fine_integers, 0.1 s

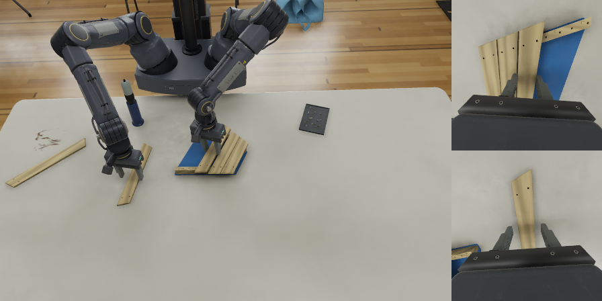R 587 -184 32, 0 -1 -100, -18 -98 1, 59. L 496 94 49, 4 8 -100, -40 -91 -9, 38. Base. Camera 1290 173 1011, -63 -2 -77, 1 100 -4
58712,-18428,3186,31228,-2870,24,5950,49582,9425,4900,-29865,6316,-316,3813,0,0,0

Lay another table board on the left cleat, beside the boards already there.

58720,-18430,3180,31225,-2873,27,5950,49580,9452,4532,-29869,6315,-325,3227,2,-16,1
